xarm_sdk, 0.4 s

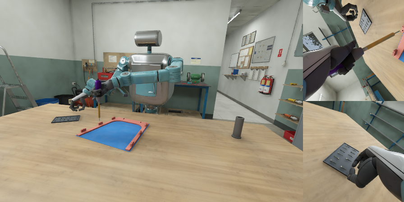R 571 -301 33, 21 21 -96, 72 -69 1, 0, tips 18 36 106, 19 57 108, 6 44 74. L 671 -57 190, 93 -1 -37, 2 100 4, 0, tips 65 -96 79, 21 -32 79, 6 -28 65. Base. Camera 1193 523 353, -89 -39 -24, -41 91 4
right.set_servo_cartesian([571.4, -301.4, 32.5, 179.5, -17.2, 46.4])
right.set_gripper_position(0)
right.move_thumb(17.7, 36.4, 106.3)
right.move_index(18.7, 57.0, 108.1)
right.move_middle(6.4, 43.7, 74.5)
left.set_servo_cartesian([671.2, -57.1, 190.1, 174.6, 68.1, 173.6])
left.set_gripper_position(0)
left.move_thumb(65.0, -95.8, 79.2)
left.move_index(20.8, -32.3, 78.6)
left.move_middle(5.6, -28.2, 64.6)
base.move(0.0, 0.0, 0.0)

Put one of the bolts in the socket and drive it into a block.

right.set_servo_cartesian([571.2, -301.4, 32.7, 179.4, -17.2, 46.4])
right.move_thumb(17.4, 37.0, 105.9)
right.move_index(18.1, 56.7, 107.6)
right.move_middle(6.4, 43.3, 74.1)
left.set_servo_cartesian([672.2, -55.1, 188.0, 174.7, 67.9, 173.7])
left.set_gripper_position(4)
left.move_thumb(64.6, -95.4, 80.1)
left.move_index(21.1, -32.5, 71.9)
left.move_middle(5.5, -32.3, 57.4)
